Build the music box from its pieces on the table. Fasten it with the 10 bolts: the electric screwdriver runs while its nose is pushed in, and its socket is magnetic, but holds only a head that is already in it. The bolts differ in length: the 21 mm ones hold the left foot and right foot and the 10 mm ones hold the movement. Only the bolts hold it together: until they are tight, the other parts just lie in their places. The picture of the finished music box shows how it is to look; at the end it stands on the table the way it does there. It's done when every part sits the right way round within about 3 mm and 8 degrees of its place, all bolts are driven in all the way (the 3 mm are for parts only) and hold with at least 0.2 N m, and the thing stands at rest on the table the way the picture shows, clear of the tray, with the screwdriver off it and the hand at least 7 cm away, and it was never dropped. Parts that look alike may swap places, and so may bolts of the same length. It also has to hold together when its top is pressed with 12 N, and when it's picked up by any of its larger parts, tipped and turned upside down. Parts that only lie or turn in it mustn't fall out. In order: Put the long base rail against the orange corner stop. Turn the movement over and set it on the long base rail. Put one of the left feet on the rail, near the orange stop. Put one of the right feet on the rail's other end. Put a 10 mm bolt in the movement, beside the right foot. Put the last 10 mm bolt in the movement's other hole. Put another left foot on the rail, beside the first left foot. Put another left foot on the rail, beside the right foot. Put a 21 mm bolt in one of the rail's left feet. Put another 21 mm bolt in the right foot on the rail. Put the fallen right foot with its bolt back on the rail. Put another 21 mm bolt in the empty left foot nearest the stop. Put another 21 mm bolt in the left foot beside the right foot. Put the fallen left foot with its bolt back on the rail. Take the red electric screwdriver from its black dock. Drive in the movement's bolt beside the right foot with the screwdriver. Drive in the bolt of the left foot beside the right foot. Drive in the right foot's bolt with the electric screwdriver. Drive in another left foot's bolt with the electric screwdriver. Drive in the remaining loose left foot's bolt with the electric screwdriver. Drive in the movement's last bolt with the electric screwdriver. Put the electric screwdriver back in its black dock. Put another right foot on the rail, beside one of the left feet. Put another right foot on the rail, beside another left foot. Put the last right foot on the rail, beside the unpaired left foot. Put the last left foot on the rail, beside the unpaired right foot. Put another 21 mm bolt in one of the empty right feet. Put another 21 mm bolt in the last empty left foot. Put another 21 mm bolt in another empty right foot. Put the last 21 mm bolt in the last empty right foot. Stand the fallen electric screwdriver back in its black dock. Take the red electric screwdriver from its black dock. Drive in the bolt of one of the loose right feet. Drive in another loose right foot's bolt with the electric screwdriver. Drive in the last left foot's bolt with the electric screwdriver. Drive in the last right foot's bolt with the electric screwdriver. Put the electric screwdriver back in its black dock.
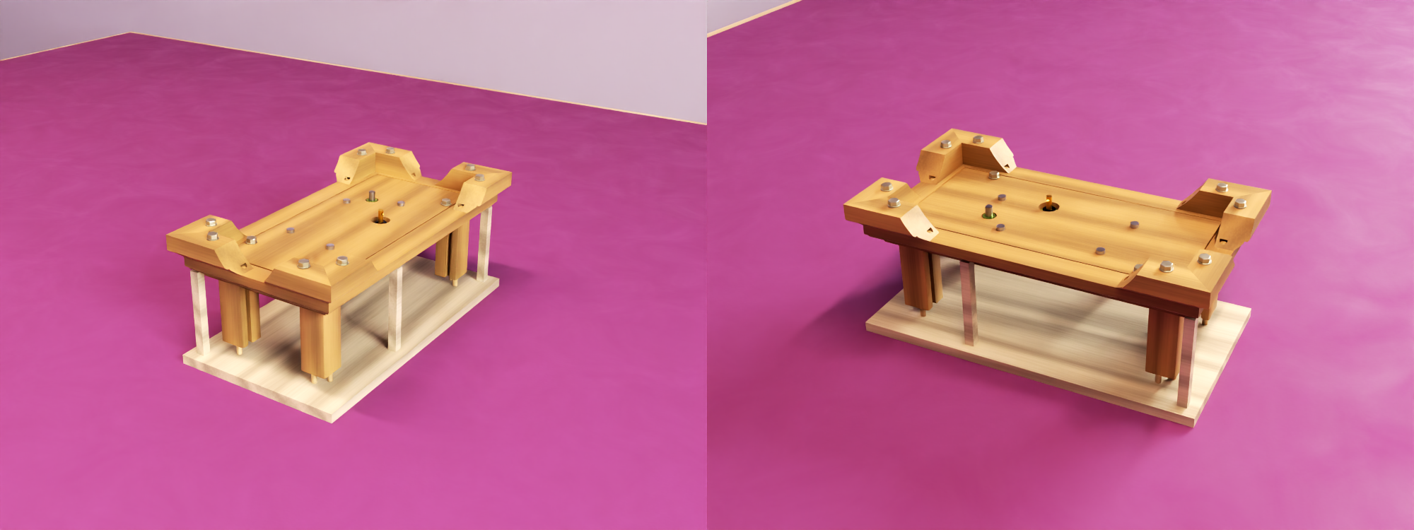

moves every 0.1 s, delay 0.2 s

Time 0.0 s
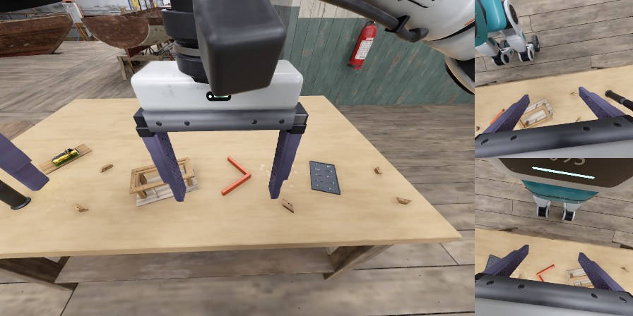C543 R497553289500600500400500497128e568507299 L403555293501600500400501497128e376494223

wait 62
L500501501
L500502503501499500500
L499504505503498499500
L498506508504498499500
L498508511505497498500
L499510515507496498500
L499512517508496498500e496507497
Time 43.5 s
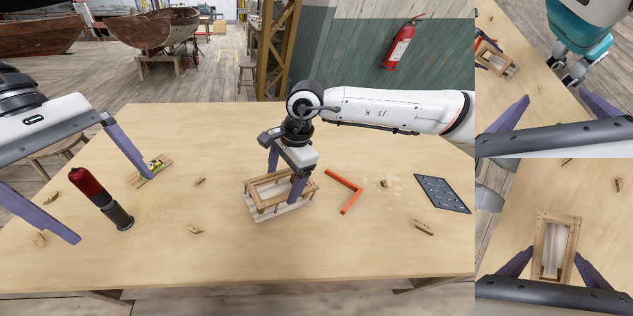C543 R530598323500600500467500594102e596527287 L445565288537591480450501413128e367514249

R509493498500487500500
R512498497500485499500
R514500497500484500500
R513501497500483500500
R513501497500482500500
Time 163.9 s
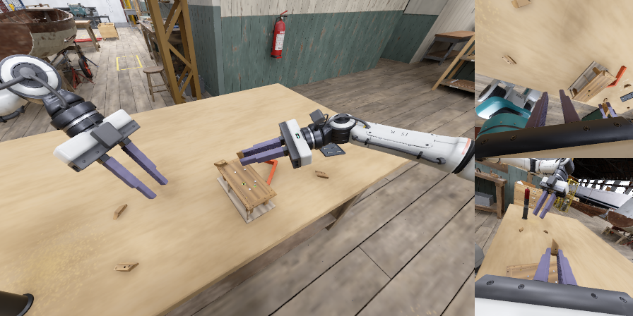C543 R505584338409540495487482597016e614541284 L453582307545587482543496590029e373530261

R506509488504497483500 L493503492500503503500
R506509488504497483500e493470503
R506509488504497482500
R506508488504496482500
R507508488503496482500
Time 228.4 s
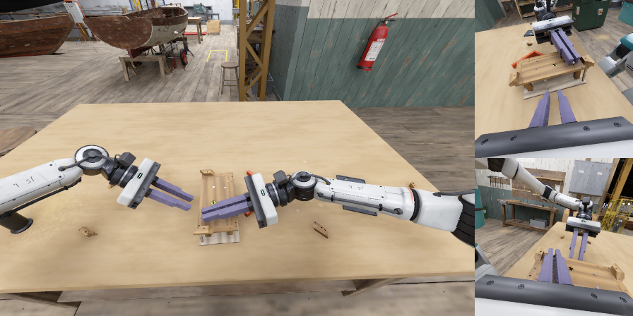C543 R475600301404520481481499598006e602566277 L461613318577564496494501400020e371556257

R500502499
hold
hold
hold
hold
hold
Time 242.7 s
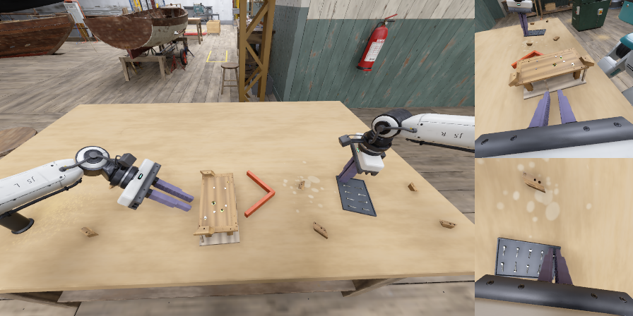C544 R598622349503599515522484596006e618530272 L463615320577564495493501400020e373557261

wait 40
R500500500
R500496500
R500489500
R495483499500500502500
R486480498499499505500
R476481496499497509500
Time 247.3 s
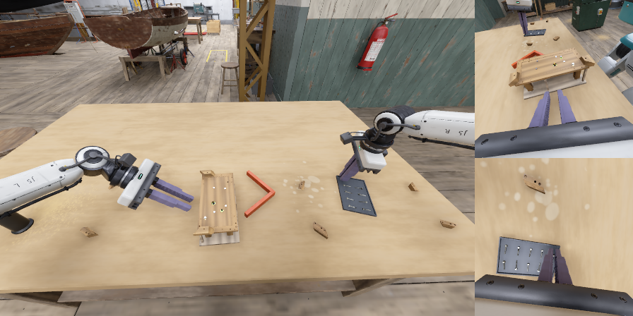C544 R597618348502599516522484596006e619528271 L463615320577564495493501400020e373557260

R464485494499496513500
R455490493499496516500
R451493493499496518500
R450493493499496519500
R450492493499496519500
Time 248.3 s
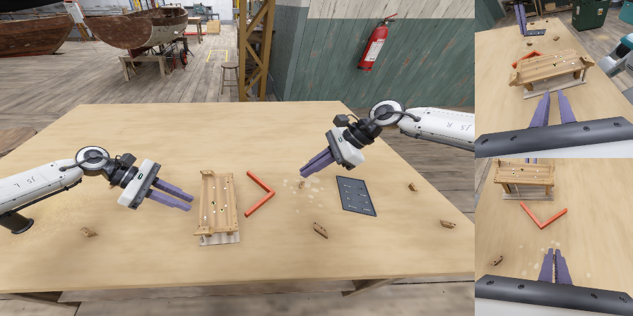C544 R550606342445583510513497599006e620534270 L463615320577564495493501400020e373558260

R452491492500496519500
R453491492500496519500
R452490493500496519500
R453490493500497519500
R453490492501497518500e489522508
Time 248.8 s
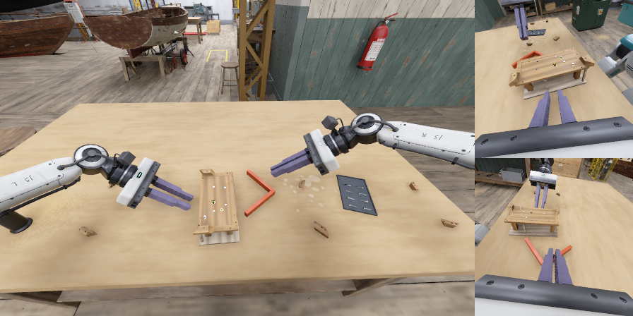C543 R521599337419558504505500600006e614542273 L461612318577564496494501400020e371555258

R454489492501497518500
R454490493500497518500
R459493493500497517500
R468498494501498513500
R479503496501499509500
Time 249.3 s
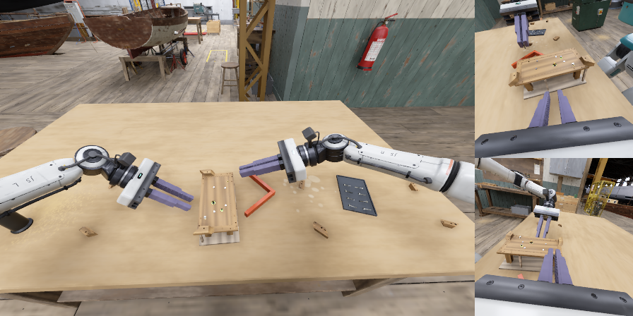C543 R496594333404528498498500600006e606556278 L461613318577564496494501400020e371556258

R490508498500500505500
R496510499
R499508500500500500500
R500505500
hold
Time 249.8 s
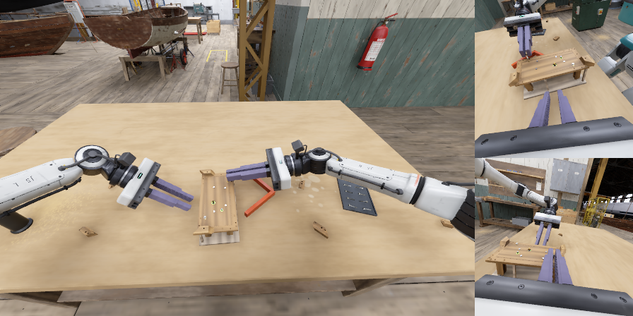C543 R490598332402520498498499600006e602564278 L461613318577564496493501400020e371556258

R500501500
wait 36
R499501500
R499502500
R498503500
hold
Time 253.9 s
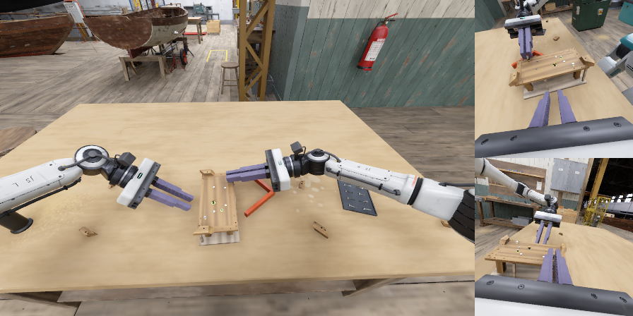C543 R489599332402520498497499600006e602564278 L461613318577564496494501400020e371556258

R500501500
R500501500
hold
R499501500
R500501499
R501501499
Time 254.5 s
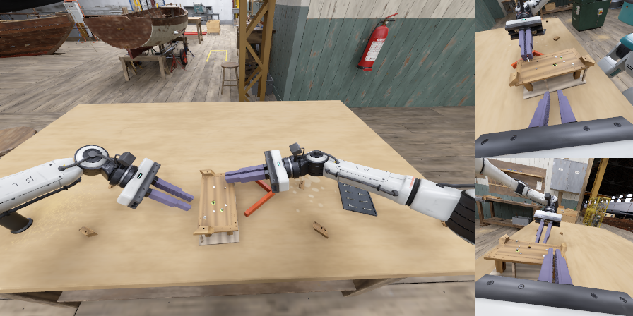C543 R489600332402520498497499600006e601565278 L461613318577564496494501400020e371556258

R502500501
hold
R500501502
R498501501
R498501500e499497502
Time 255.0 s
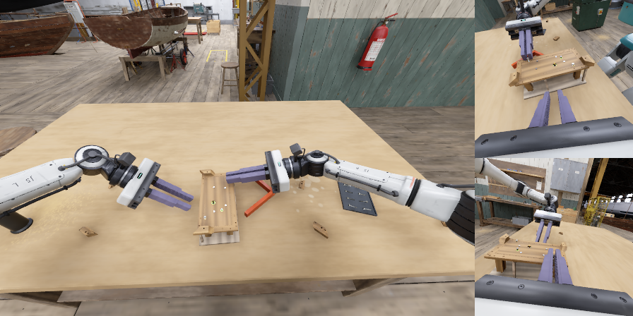C543 R490600332402520498497499600006e601565278 L461613318577564496494501400020e371556258

R498501499
R499502499
hold
hold
hold
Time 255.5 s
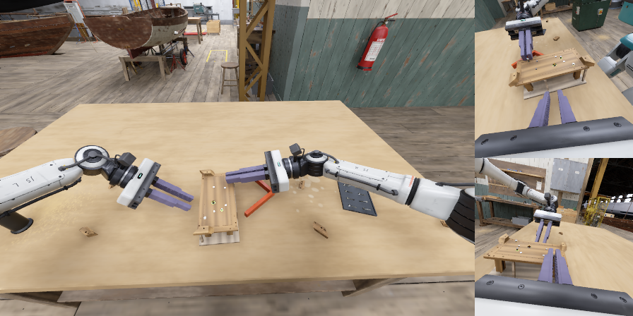C543 R489600332402520498497499600006e601565279 L461613318577564496494501400020e371556258

R499503499
hold
hold
hold
hold
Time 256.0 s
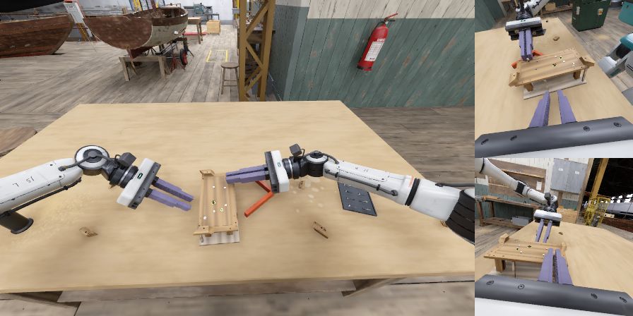C543 R489601332402520498498499600006e601565279 L461613318577564496494501400020e371556258

hold
hold
R500500500
hold
R500500500500500500515
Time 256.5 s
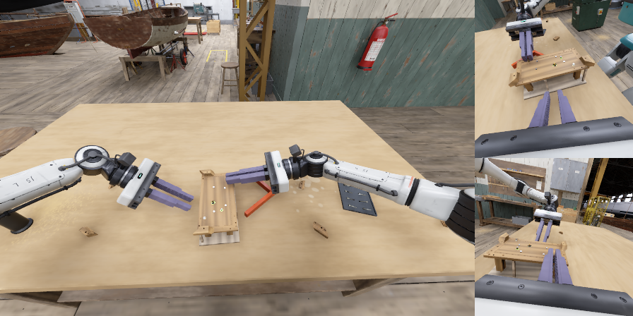C543 R489601332402520498498499600006e601565279 L461613318577564496493501400020e371556258

R500500500500500500504
hold
hold
hold
hold
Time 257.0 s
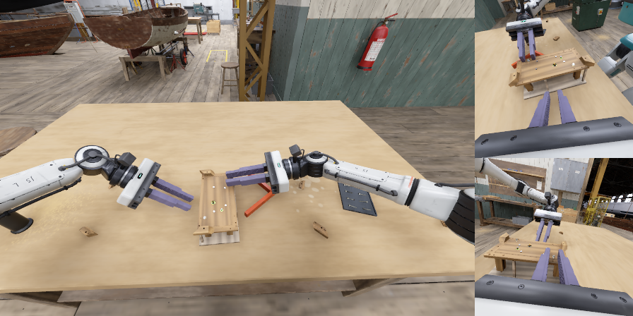C543 R489601332402520498497499600021e601565279 L461613318577564496494501400020e371556258

hold
hold
hold
hold
hold
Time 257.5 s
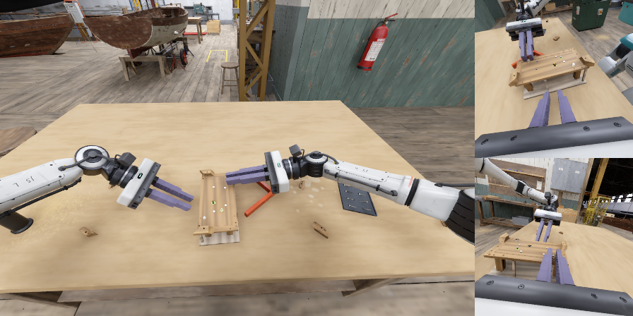C543 R489601332402520498497499600010e601565279 L461613318577564496494501400020e371556258

hold
hold
hold
hold
hold
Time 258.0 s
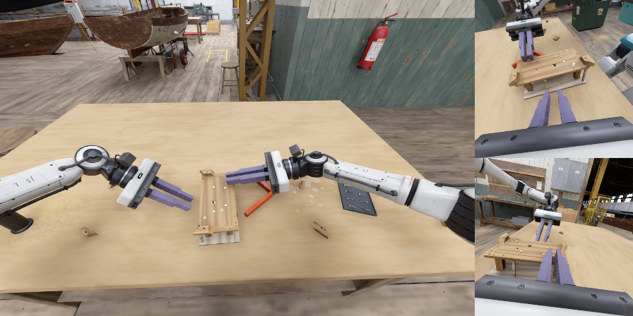C543 R489601332402520498497499600010e601565279 L461613318577564496494501400020e371556258

hold
hold
hold
hold
hold
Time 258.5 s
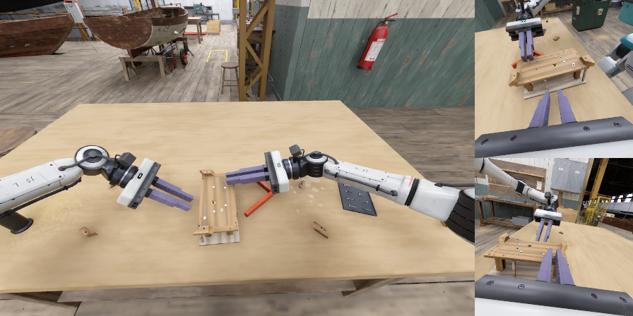C543 R489601332402520498497499600010e601565279 L461613318577564496494501400020e371556258

hold
hold
hold
hold
hold
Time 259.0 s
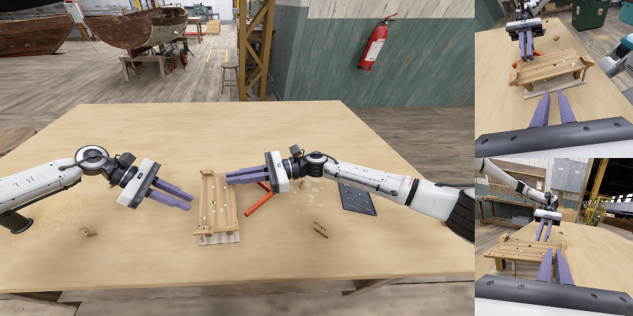C543 R489601332402520498497499600010e601565279 L461613318577564496494501400020e371556258

hold
hold
hold
hold
hold
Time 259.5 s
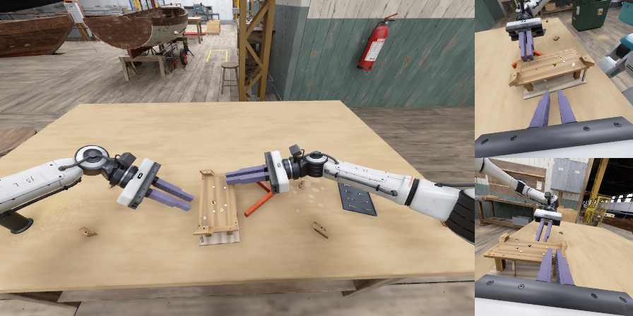C543 R489601332402520498497499600010e601565279 L461613318577564496494501400020e371556258

hold
hold
hold
hold
hold
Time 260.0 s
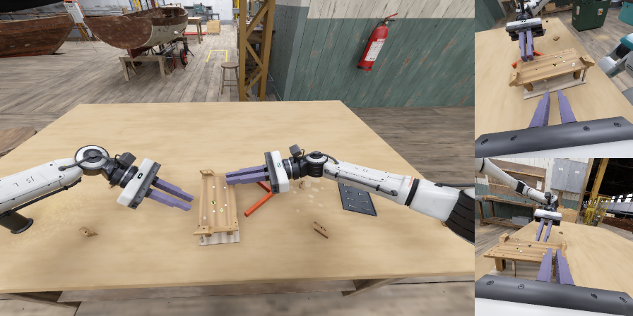C543 R489601332402520498497499600010e601565279 L461613318577564496494501400020e371556258

hold
hold
hold
hold
hold
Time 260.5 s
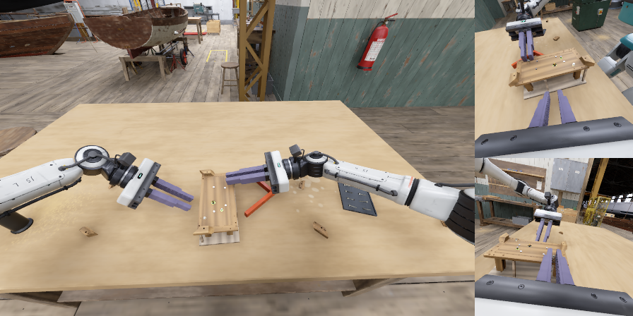C543 R489601332402520498497499600010e601565279 L461613318577564496494501400020e371556258

hold
hold
hold
hold
hold
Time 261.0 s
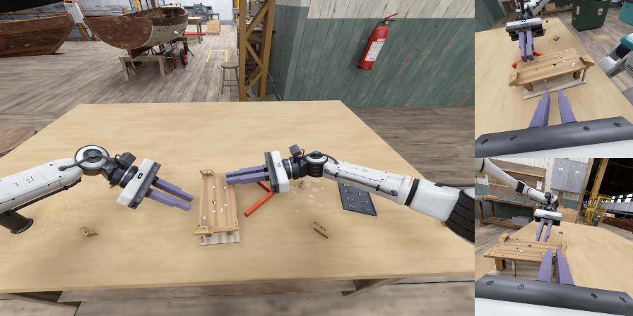C543 R489601332402520498497499600010e601565279 L461613318577564496494501400020e371556258

hold
hold
hold
hold
hold
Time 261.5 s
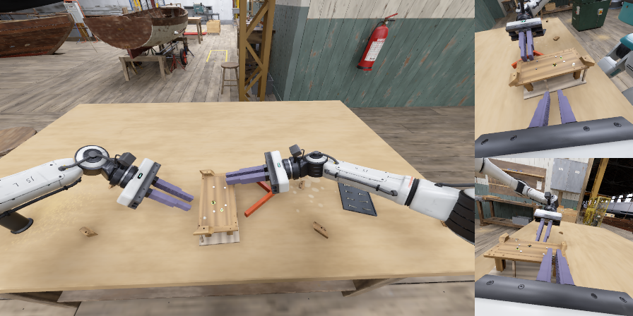C543 R489601332402520498497499600010e601565279 L461613318577564496494501400020e371556258

hold
hold
hold
hold
hold
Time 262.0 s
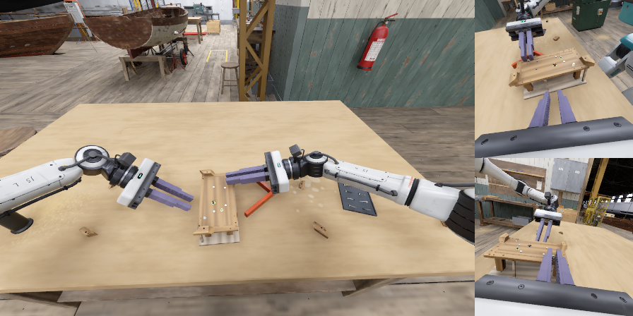C543 R489601332402520498497499600010e601565279 L461613318577564496494501400020e371556258

hold
hold
hold
hold
hold
